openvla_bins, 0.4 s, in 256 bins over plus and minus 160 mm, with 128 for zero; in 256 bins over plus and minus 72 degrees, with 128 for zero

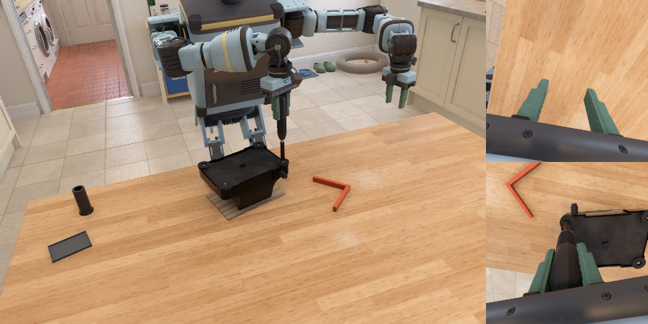R 113 -144 1134, 8 84 53, -76 40 -51, 29. L 556 -219 1395, 8 84 53, 46 44 -77, 51. Base. Camera 1550, -7 -84 -53

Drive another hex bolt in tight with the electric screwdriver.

128 129 129 128 128 128 1 128 128 128 128 128 128 119 128 128 128
